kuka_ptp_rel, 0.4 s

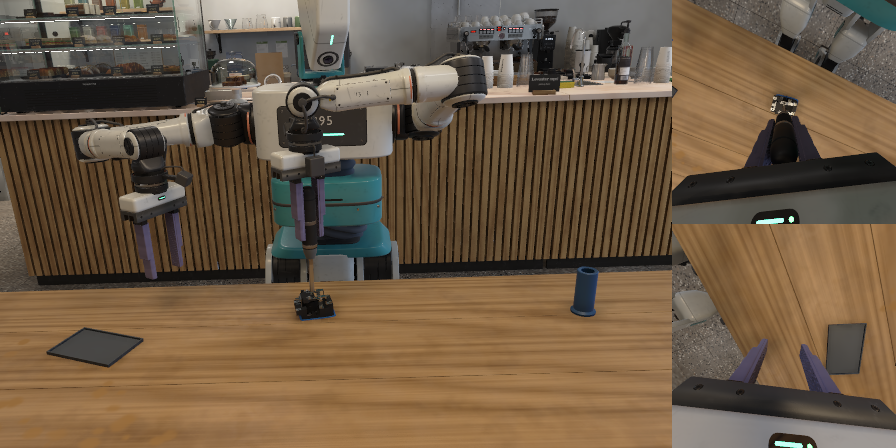R joints 74 76 -70 123 -90 96 -13, 361 -331 108, 0 1 -100, 87 -50 0, 60. L joints 111 10 -96 99 110 -85 120, 374 -22 181, 0 -1 -100, -56 83 0, 30. Torso joints 288. Base. Camera 1406 72 552, -94 -4 -33, -3 100 -4

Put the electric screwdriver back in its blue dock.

L: PTP_REL {A1 0.61, A2 0.01, A3 0.70, A4 -0.47, A5 0.73, A6 -0.86, A7 -0.25}
L: GRIP(20.7)
